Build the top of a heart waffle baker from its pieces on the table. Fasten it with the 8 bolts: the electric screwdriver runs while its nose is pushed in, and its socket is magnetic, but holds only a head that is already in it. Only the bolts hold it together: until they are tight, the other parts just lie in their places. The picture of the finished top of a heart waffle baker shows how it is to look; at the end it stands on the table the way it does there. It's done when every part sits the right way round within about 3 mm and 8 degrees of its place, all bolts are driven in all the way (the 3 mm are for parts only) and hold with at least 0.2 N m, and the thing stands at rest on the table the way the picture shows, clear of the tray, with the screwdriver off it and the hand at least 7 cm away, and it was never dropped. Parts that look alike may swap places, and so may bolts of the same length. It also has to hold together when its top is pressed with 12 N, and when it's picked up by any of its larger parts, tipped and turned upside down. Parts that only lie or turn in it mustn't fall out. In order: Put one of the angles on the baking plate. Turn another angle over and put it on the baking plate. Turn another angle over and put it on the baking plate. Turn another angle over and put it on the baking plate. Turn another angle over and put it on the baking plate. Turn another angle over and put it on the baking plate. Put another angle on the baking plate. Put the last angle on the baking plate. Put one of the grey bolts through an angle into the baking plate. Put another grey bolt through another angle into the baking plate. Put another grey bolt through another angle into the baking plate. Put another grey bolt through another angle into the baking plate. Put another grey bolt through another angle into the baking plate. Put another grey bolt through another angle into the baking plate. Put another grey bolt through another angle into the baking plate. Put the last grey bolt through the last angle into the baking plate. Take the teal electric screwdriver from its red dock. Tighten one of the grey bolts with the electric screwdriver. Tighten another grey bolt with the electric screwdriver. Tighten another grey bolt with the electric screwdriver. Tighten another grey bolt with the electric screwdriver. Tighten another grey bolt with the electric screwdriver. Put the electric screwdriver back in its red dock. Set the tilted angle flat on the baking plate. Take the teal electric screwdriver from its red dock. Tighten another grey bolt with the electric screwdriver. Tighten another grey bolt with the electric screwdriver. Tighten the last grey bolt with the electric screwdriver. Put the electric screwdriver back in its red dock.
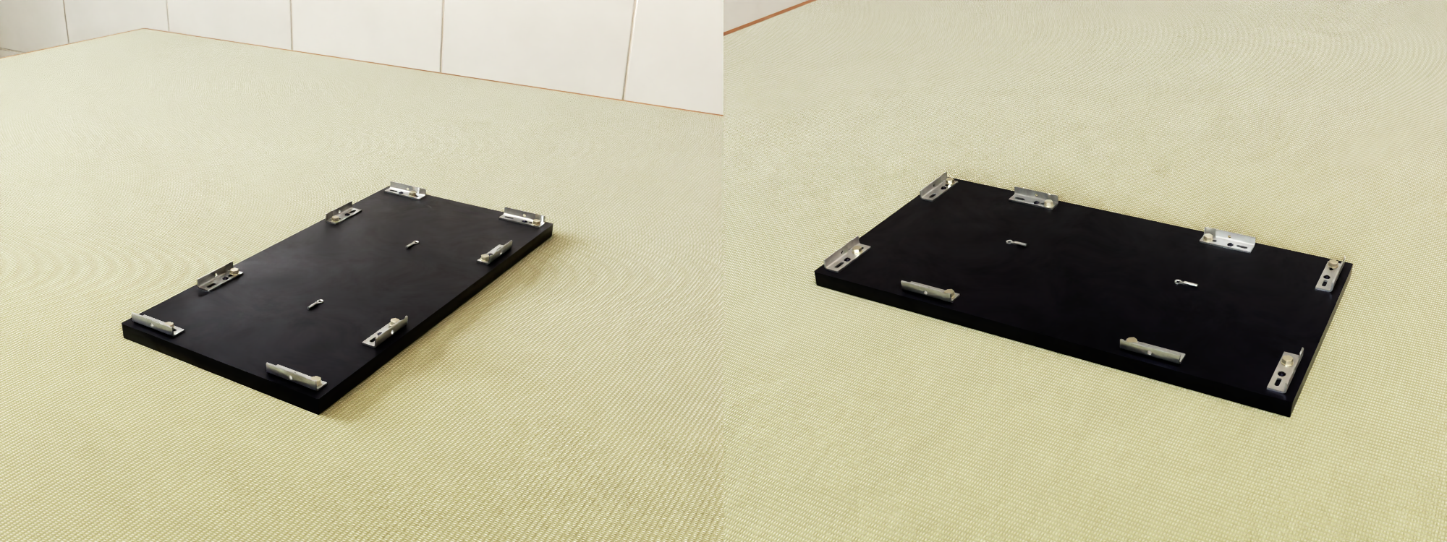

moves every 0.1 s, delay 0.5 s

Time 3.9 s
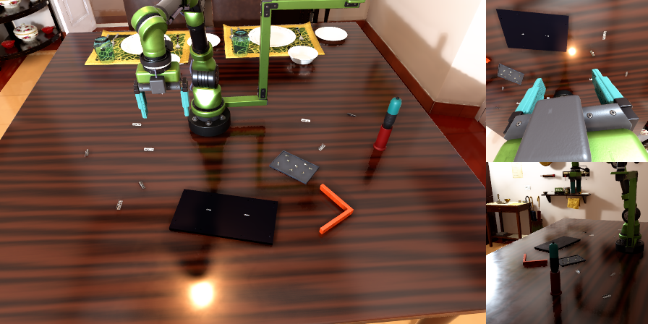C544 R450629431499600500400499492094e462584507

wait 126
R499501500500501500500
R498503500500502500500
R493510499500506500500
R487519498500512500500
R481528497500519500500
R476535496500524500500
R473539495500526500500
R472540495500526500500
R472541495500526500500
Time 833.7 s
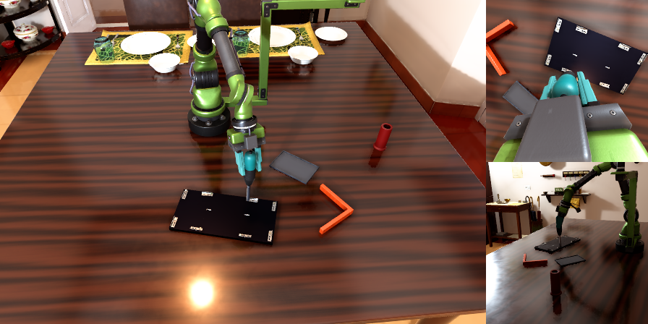C544 R504677426511594469406499465040e471585507

R485500495505500488500
R483502495505501487500
R484502495505500488500
R485503495505500488500
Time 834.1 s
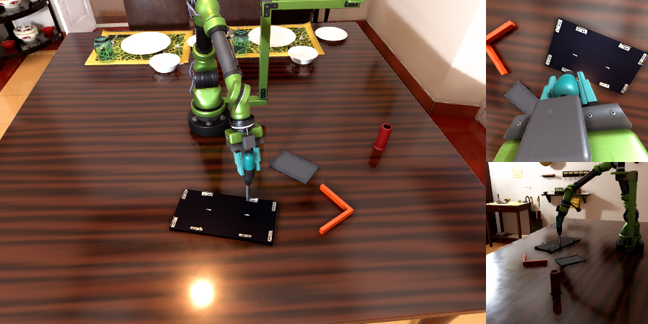C544 R503676426513594469406501465040e470585507

R488503496505500490500e493505488
R492502497503500494500
R495501499502500497500
hold
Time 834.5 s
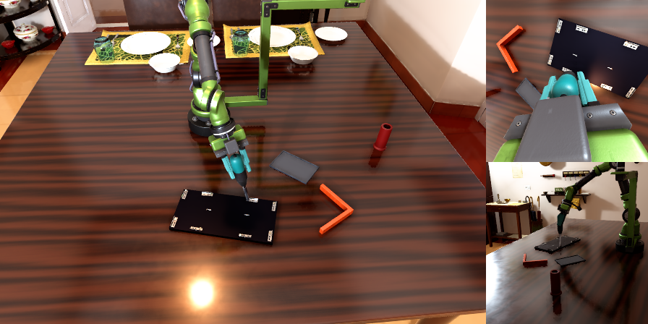C544 R496676423533591476409524466040e465585504

R499498500501500500500
R499496500
R498494500
R499491500500500501500
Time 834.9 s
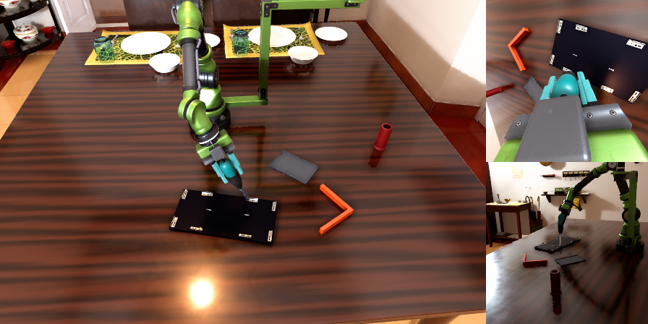C544 R492678422545587480413537467040e462587499

R502489501498500503500
R506484503497501507500
R504483506497502510500
R498487508497504511500
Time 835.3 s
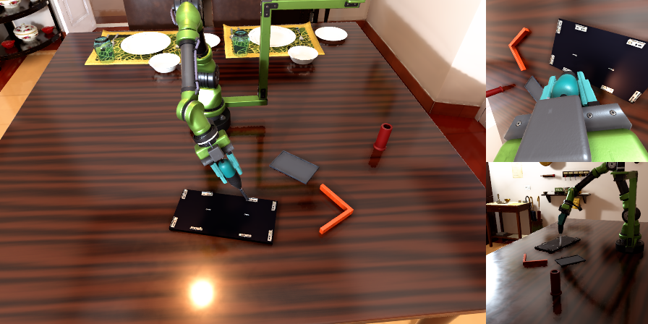C544 R491678422545587481413538468040e461587499

R489493509497506512500
R482496509497508512500
R477497510497510512500
R473498509497510511500
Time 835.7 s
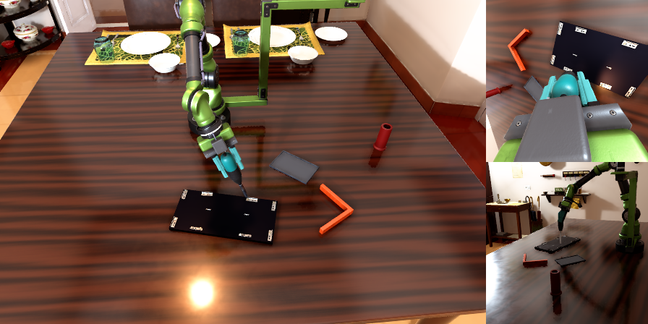C544 R493672423538590478410530468040e463586503

R474499508498509508500
R478500506499508505500
R483499504499506503500
R489500502
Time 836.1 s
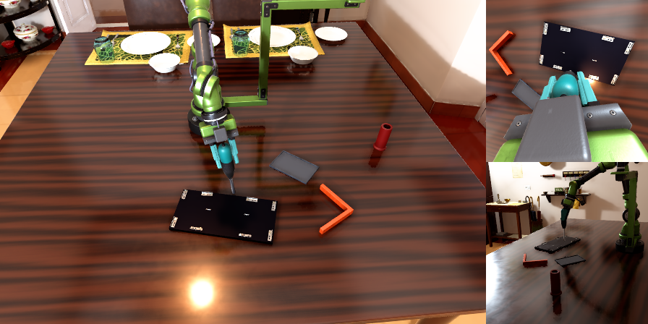C544 R487669427518594471403512477040e466583512

R495499501500501500500
hold
R500499500
hold
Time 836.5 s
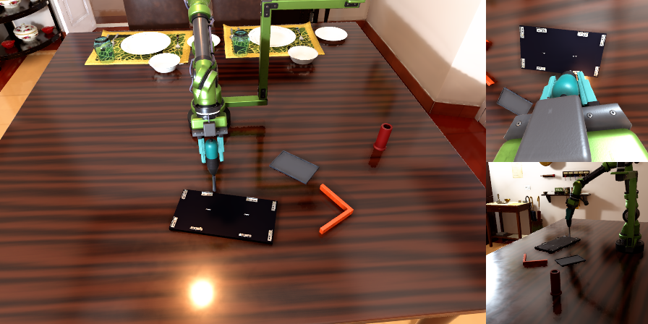C544 R476669430504594467401500490040e466582519

hold
R500499500
hold
hold
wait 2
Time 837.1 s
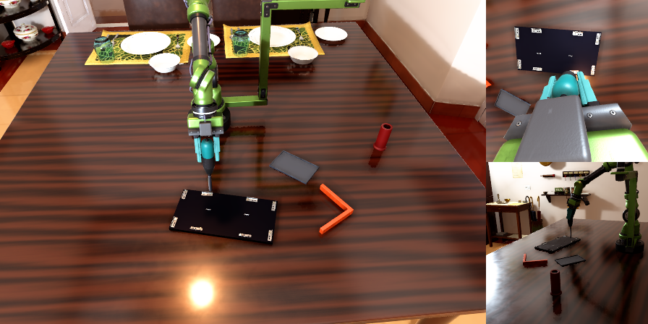C544 R474669430503594466400500491040e466582519

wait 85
R500501502
R500503505
R501507509
R502510510
R502508508
R501504505
R501503502
R501503500
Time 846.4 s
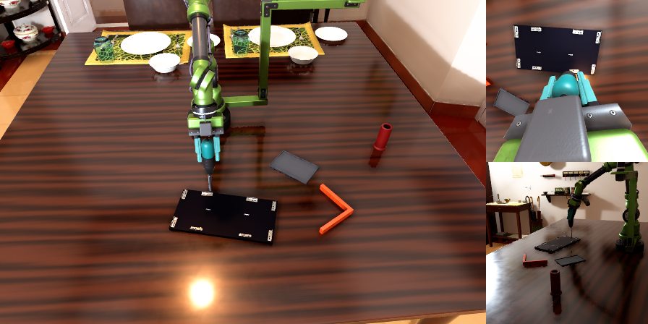C544 R474670432503594466400500491040e466582520

R500503500
hold
hold
hold
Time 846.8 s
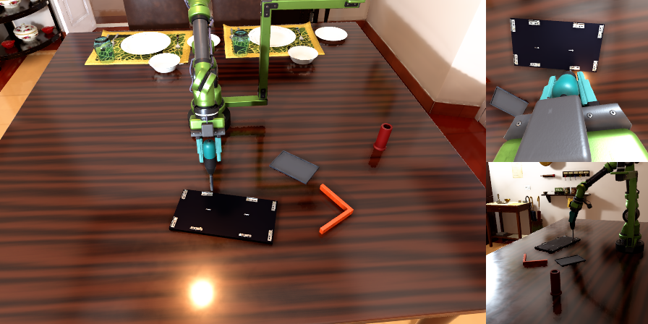C544 R475674435503594466400500491040e466582521

hold
hold
hold
hold
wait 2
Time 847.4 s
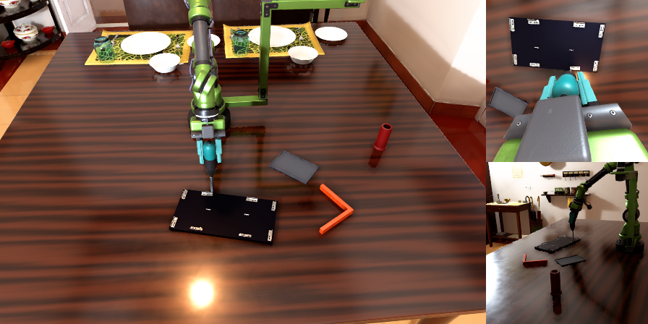C544 R475675435503594466400500491040e466582521

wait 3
R499499500
R499499499
R499499499
hold
R499499499
hold
hold
R500499499
hold
hold
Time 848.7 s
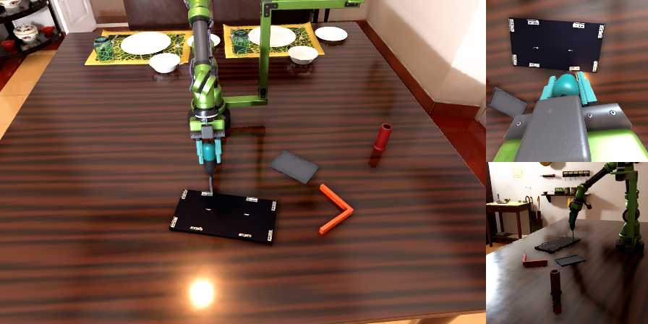C544 R474675434503594466400500491040e466582520

hold
hold
hold
hold
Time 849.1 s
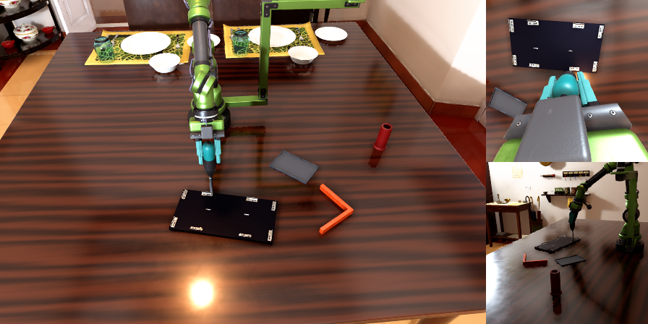C544 R474675434503594467400500491040e466582520

hold
hold
hold
hold
